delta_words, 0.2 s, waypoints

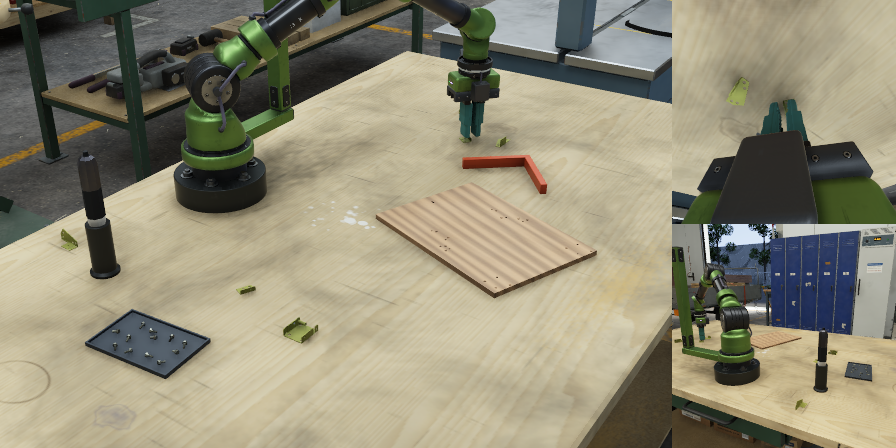R 264 718 1703, -1 100 0, -97 -1 -25, 12. Camera 1503, -1 48 88, 100 2 0

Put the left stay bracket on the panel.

R right 1 down 9 near 1 tipaway 0 close 2
